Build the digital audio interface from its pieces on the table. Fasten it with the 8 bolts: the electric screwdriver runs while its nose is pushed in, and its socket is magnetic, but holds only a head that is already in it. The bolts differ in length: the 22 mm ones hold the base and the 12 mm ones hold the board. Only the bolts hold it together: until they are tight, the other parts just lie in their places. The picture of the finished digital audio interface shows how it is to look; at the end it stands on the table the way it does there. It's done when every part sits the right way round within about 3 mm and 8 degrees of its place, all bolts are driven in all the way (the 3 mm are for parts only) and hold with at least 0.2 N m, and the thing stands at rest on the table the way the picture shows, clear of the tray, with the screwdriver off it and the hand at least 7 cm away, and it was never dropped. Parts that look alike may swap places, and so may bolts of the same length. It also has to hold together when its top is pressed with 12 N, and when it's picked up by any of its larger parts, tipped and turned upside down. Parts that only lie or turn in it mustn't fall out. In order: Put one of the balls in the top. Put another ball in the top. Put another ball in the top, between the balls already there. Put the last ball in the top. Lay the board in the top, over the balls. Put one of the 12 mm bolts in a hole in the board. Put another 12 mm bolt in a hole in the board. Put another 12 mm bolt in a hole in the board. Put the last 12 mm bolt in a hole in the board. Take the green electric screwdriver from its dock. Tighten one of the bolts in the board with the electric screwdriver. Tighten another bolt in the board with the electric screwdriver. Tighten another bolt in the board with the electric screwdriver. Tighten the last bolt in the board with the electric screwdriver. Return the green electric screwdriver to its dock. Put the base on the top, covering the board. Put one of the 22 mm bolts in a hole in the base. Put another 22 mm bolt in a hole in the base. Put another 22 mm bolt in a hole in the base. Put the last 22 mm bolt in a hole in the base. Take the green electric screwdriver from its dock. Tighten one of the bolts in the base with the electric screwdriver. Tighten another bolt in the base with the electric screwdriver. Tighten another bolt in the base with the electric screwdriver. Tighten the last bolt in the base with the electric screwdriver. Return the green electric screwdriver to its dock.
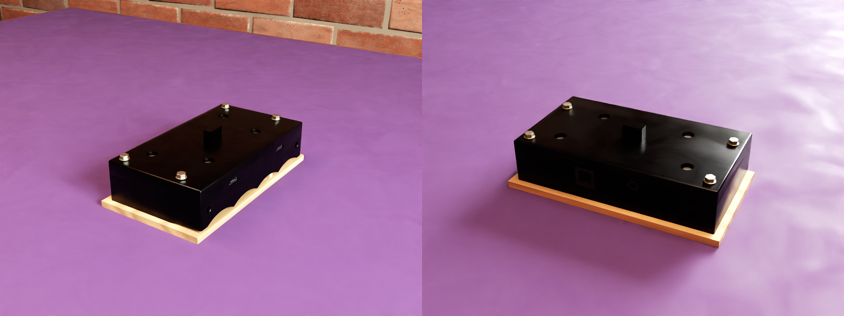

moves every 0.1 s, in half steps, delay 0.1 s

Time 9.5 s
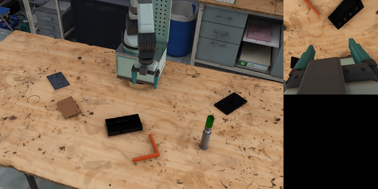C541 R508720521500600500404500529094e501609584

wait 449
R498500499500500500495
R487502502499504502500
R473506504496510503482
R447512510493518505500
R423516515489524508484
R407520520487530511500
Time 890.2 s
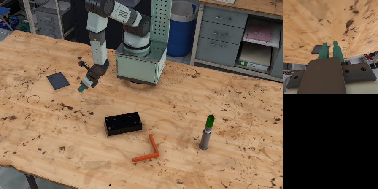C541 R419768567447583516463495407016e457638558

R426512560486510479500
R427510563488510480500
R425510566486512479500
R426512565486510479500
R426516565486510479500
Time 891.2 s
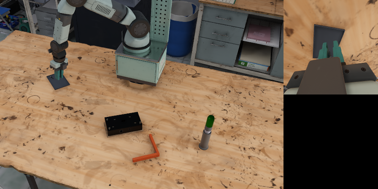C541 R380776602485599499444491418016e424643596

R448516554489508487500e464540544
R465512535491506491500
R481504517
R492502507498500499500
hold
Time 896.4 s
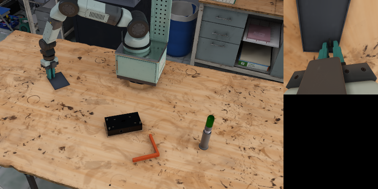C541 R364787616493599492439490422016e411661607

hold
hold
hold
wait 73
R501488498
R502476496
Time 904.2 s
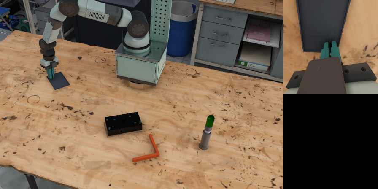C541 R364787616493599492439490422008e411661607

R519468483504500505500
R538468464510498510500
R556472446514496517500
R566474438515496518500
R570476438515496518500
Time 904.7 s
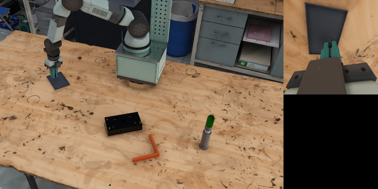C541 R373779608484599499441490420008e417650601

R573476437515496518500
R575478438515496518500
R572480439515496519500e545474438
R572482439516496520500
R573482437516496520500e555488420
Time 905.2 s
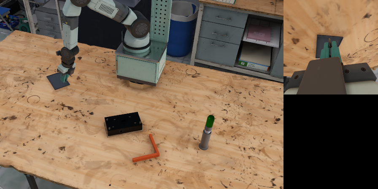C541 R392773591467594511446491416008e429639589

R575482441515496519500
R577482442515496519500e566498417
R583484440515496522500
R583488443515496522500
R583488443514494521500
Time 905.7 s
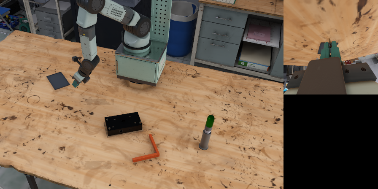C541 R413769575450583522450493413008e445638567

R581490444514494521500
R582492445514496521500
R582492445514496521500
R583492447514496521500
R581492451514494521500
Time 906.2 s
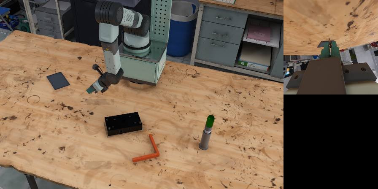C541 R435766561433569529456495410008e468643548

R582496454513494523500
R588498452513494523500
R589498453513496523500
R587498454513496523500
R589502453511494522500e575556475
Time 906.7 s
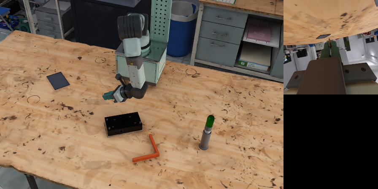C541 R458765548420550532461497408008e490654537

R589502453510494524500
R590502456510494524500
R589502457510494524500
R589504457511494522500
R589508457511494522500
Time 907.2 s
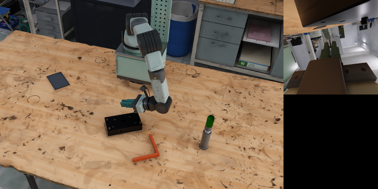C541 R482765536410528532466498406008e511669532

R579510463509494521500e564572503
R565512469506494519500
R543516480505496512500e552548513
R519520490
R506516497499498502500
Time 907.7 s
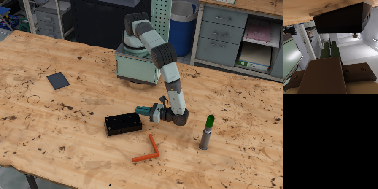C541 R499768529405512530470500405008e528686534

hold
hold
hold
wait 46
R500502500
R500508500
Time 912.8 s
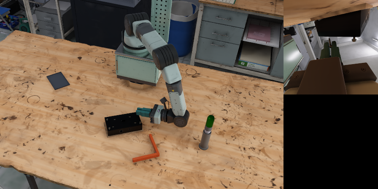C541 R499770528405512529471499404008e530688534

R500510500
hold
hold
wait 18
R500502500502500501500
R500506500
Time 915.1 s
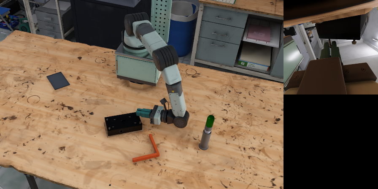C541 R499771528405512529471499404008e530690534

R500510500502500501500
R501512498502500501500
R501508498502500501500
R500504500
hold
